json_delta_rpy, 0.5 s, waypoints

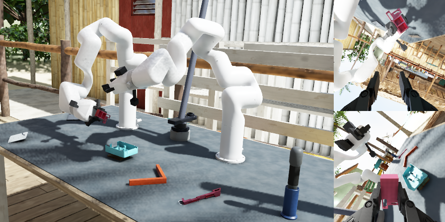R 382 -160 156, 0 100 0, 50 0 -87, 31. L 410 -46 307, -5 -96 -27, 91 7 -41, 42. Camera 1287 1016 518, -74 -64 -22, -66 75 4

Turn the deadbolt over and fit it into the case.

{"right": {"position": {"x": 0.0, "y": 0.0, "z": -0.1}, "rotation": {"roll": 0.1, "pitch": 0.0, "yaw": 0.0}, "grip": 0.01}, "left": {"position": {"x": 1.7, "y": -25.3, "z": -103.2}, "rotation": {"roll": -10.5, "pitch": 28.8, "yaw": 4.2}}}
